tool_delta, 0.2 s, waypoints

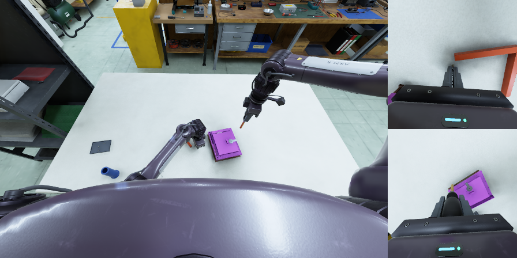R 269 539 383, 1 100 0, -27 1 -96, 34. L 17 746 314, 0 100 0, -40 0 92, 2. Base. Head 0 60. Camera 758, 0 87 50, 100 0 0

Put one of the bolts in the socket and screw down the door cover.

R500500499499499499466 L501500491500500500498 B500499500 E500500
